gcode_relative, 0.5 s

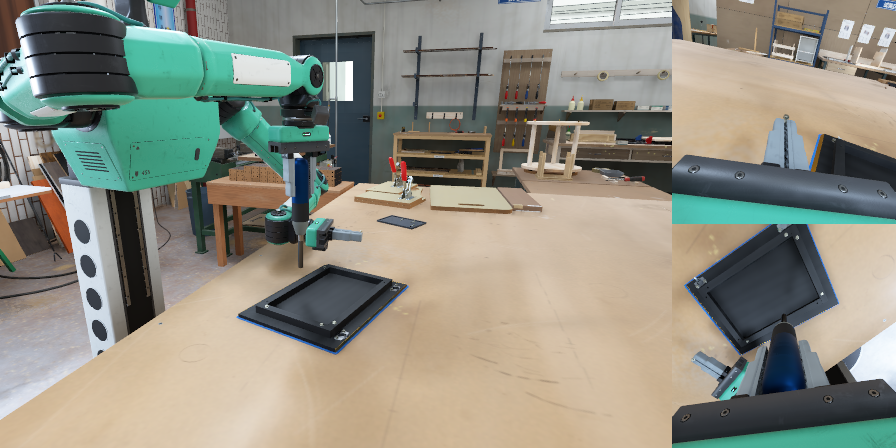R 504 -22 240, -1 -1 -100, -42 -91 1, 34. L 534 200 82, 96 26 -5, 26 -96 0, 2. Base. Camera 913 -687 391, -43 86 -28, 90 44 0

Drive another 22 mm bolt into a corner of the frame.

T1 G91 G1 X19.5 Y105.1 Z23.3 A0.0 B0.0 C0.0 S0.2
T2 G91 G1 X-0.1 Y0.3 Z0.0 A0.0 B0.0 C0.0 S0.0
